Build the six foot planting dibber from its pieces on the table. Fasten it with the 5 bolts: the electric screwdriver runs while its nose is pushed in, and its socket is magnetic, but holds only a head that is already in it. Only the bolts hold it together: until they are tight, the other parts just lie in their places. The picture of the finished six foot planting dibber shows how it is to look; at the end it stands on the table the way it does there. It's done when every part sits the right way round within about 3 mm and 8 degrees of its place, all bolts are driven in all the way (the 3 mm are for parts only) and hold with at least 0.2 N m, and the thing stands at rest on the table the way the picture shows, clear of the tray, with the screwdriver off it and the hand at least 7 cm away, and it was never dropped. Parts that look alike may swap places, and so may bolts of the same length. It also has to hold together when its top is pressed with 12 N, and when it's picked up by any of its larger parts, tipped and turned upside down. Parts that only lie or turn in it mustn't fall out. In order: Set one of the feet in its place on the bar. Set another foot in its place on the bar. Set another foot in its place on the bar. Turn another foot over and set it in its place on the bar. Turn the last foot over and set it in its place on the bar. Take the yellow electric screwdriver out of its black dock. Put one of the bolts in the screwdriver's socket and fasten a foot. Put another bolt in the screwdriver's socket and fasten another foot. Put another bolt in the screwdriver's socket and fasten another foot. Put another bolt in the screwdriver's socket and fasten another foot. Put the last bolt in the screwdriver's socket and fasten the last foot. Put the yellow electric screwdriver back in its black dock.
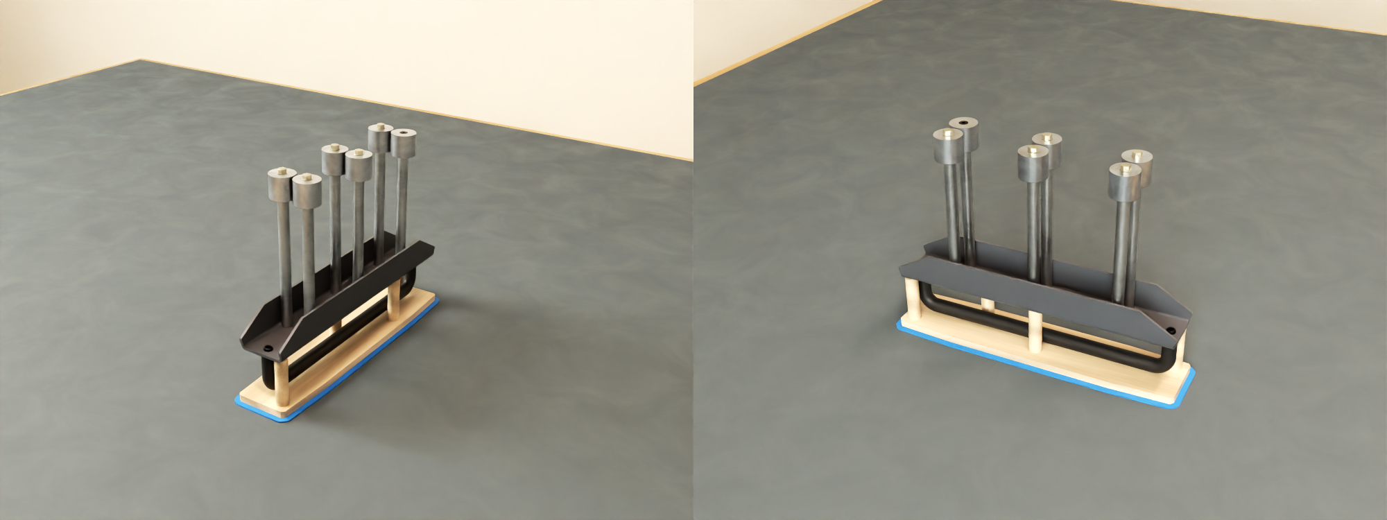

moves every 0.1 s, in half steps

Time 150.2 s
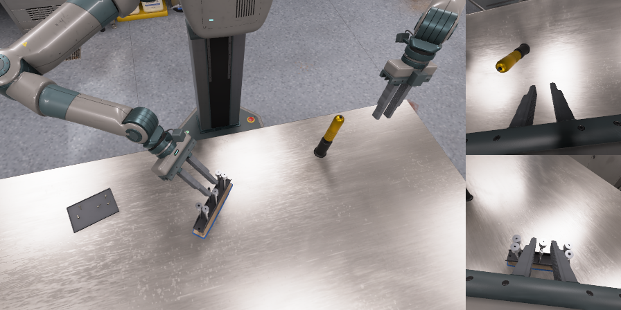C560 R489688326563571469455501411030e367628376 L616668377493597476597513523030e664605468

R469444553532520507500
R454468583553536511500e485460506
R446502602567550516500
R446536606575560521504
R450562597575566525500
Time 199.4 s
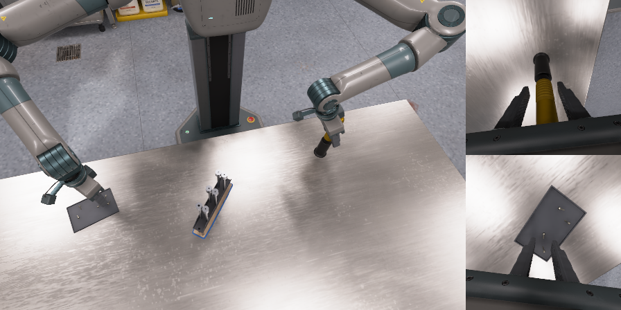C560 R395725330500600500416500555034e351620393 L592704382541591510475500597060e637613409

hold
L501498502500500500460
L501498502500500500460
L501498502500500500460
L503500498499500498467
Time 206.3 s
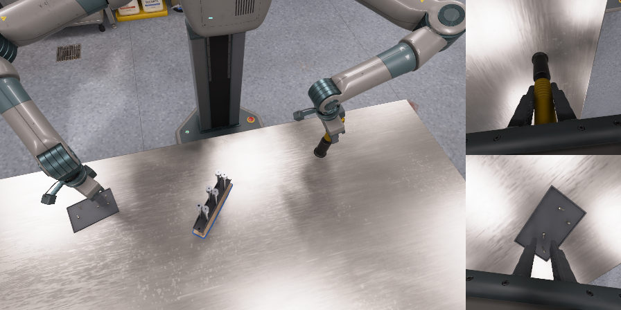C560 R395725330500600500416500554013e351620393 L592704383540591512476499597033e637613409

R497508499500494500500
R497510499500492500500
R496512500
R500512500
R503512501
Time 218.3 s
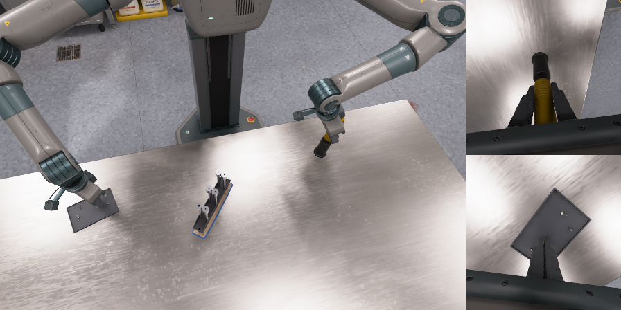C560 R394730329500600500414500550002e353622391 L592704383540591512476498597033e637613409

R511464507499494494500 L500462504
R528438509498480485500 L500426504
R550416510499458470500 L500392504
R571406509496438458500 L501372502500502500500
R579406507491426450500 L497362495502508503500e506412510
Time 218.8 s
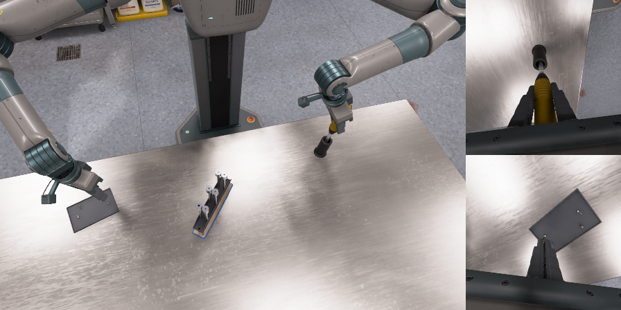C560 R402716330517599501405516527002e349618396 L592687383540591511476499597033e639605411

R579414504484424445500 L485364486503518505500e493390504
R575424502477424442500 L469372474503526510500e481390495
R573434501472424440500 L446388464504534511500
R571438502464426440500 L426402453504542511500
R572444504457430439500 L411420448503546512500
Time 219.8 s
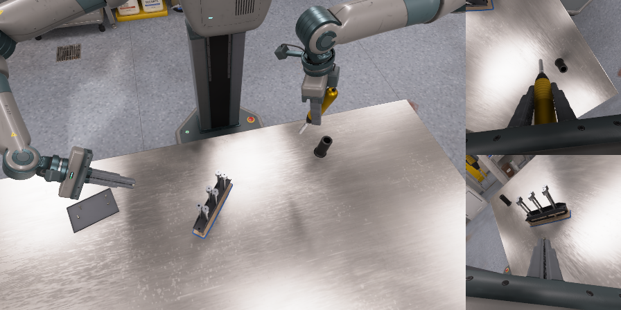C560 R434690330584554506470555422002e347620400 L559653363527596494539495592033e622579398

R601456498431462438500 L371488435496562509500
R614470500428468438500e536572467 L366492435496564509500
R619484501430474441500 L365496436493564509500
R614494500437482449500 L361498438492564507500e405508449
R599498499448490459500 L361496442490562503500
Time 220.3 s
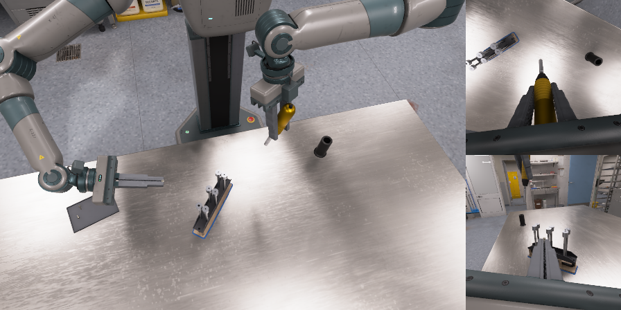C560 R457686329598519508505515401002e354635394 L531652349516597482576500565033e603580386

R581498503461494470500 L361492445489562502500
R556498504474498480500 L362488447488562500500
R533498504487500489500 L366490447487560501500e406522463
L369492447486556499500
L367494448485554497500
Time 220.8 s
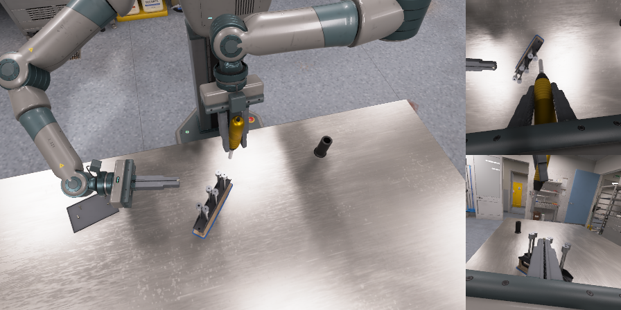C560 R466686330599508507507500400002e360644392 L502651337506595470596502527033e582582378

R502498503 L363498453486550496500
L362498459486546496500
L370498465486540496500
L387496469488532495500
L409494475489524497500
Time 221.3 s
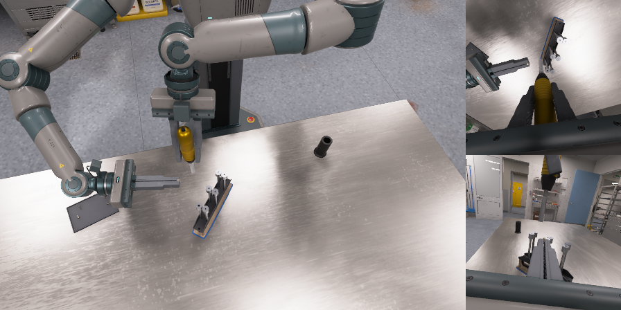C560 R466686330599508507507500400002e360644392 L474652328499592462600500496033e560584375

L430492481492516498500
L452492486496512500500
L474494492
L490496499498502501500
hold
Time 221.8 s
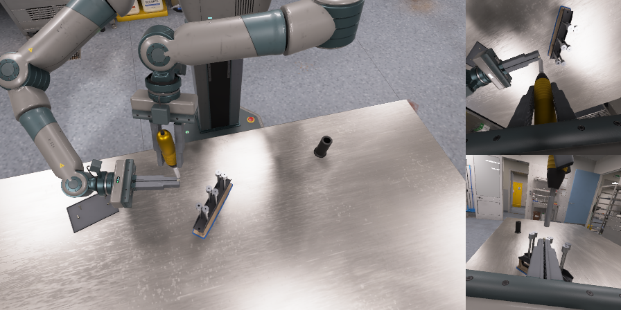C560 R466686330599508507507500400002e360644392 L466651326497591459599499490033e551584375

L502496503
hold
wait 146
L500502504
L499506505
L497510506
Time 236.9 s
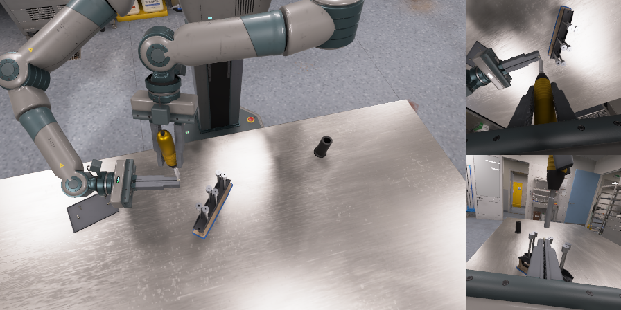C560 R466686330599508507507500400002e360644392 L466652326497591459600499490033e550585375

L497510506
L499510505
L499508503
L501508502
L503506501
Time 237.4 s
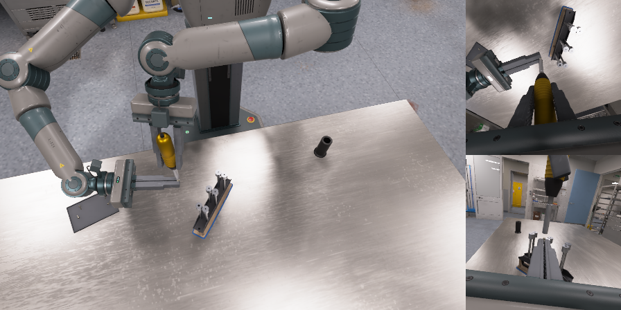C560 R466686330599508507507500400002e360644392 L465655326497591459600499490033e550586374

R502496503 L503506501
L501504502
L501502502
L502500503
L502500503
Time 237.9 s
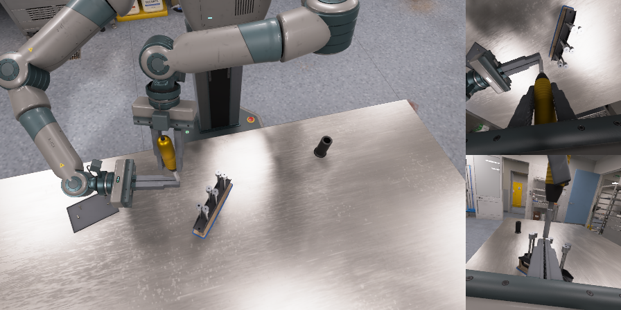C560 R466686330599508507507500400002e360644392 L465657326497591459600499490033e550587374

hold
L500500504
L500500504
L500500504
L500502504
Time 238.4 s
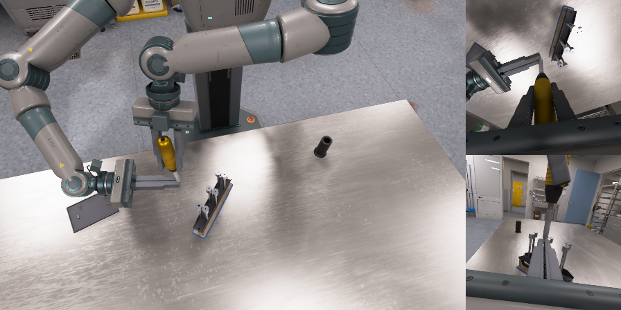C560 R466686330599509507507500400002e360644392 L465657326497591459600499490033e549588374

R502496503 L502496503
hold
L502494503
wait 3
L500498504
L500502504
L500506504
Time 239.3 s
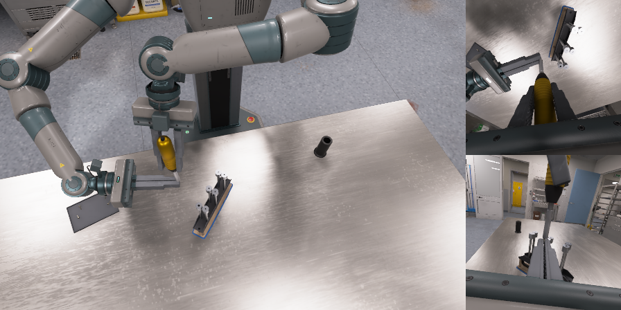C560 R466686330599509507507500400002e360644392 L465657326497591459600499490033e549588374

L500508504
L499510503
hold
hold
hold
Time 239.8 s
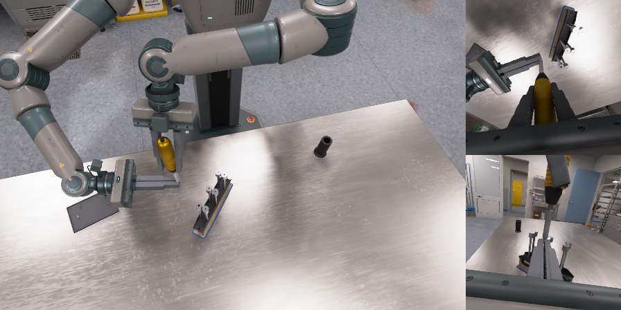C560 R466686330599510507507500400002e360644392 L464658326497591459600499490033e549588374

hold
hold
hold
hold
hold
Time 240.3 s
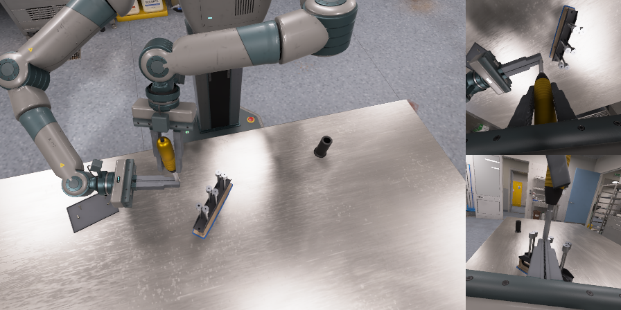C560 R466686330599509507507500400001e360644392 L464658326497591459600499490033e549588374

hold
hold
L504498502
L506494503
hold
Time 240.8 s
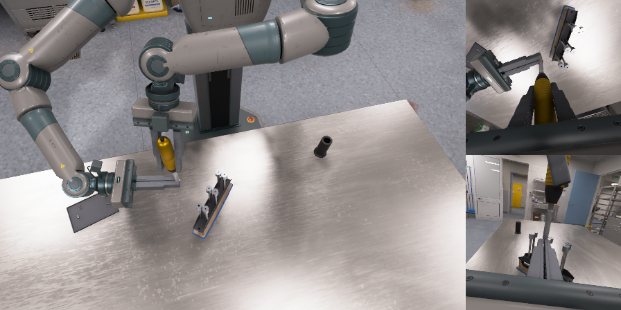C560 R466686330599508507507500400002e360645392 L465658326497591459600499490033e549588374

hold
L504500502
hold
hold
hold
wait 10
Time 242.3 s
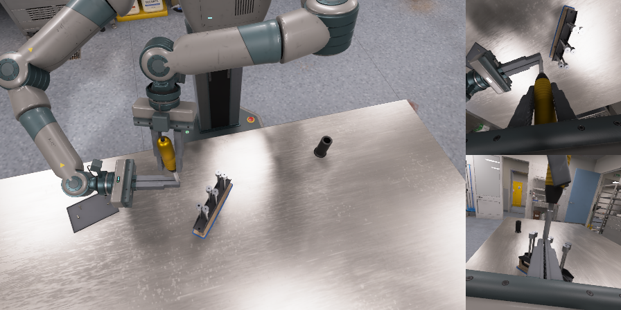C560 R466686330599509507507500400002e360644392 L465657326497591459600499490033e550588374

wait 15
L505498504
L506500506
L506504506
L505508504
L502510503
L502508503
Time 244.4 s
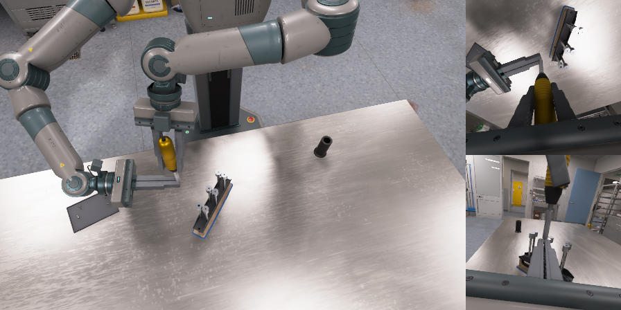C560 R466686330599509507507500400002e360644392 L465658326496591459600499490033e550588374

hold
hold
hold
hold
hold
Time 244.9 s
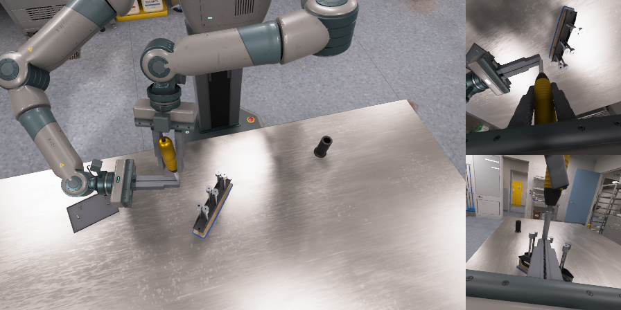C560 R466686330599509507507500400001e360644392 L465659326497591459600499490033e550588374

hold
hold
hold
hold
hold
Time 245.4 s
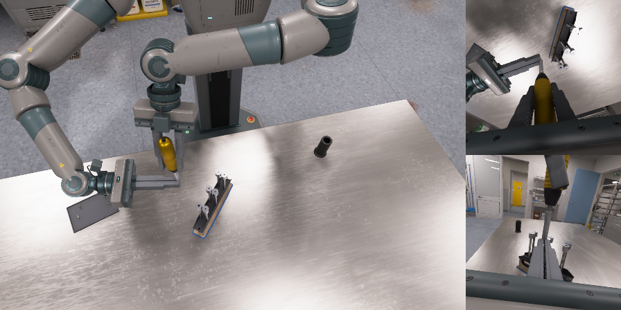C560 R466686330599509507507500400002e360644392 L465659326497591459600499490033e550588374

hold
hold
hold
L502500503
L502496503
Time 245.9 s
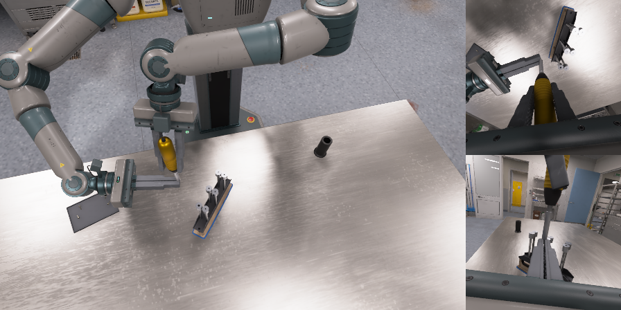C560 R466686330599509507507500400002e360644392 L465659326497591459600499490033e550588374

L502492503
hold
hold
hold
hold
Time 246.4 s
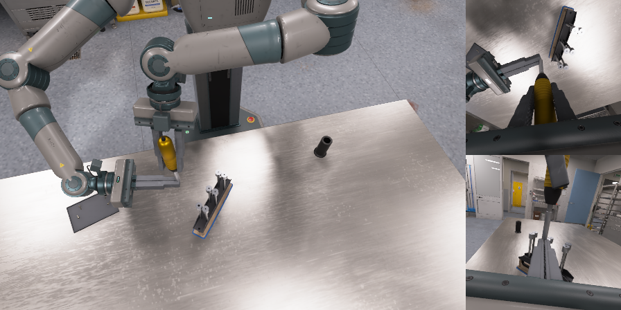C560 R466686330599509507507500400001e360644392 L465658326497591459600499490033e550588374

hold
hold
hold
hold
hold
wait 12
